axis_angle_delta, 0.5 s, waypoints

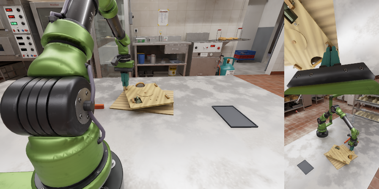R 502 -51 64, 0 0 -100, 22 98 0, 6. Camera -174 -122 314, 90 -2 -43, -3 -100 -1

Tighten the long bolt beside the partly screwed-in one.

position: 0.0 0.1 -0.1; rotation: 0.00 0.00 -1.00 62.7; gripper: 0.7
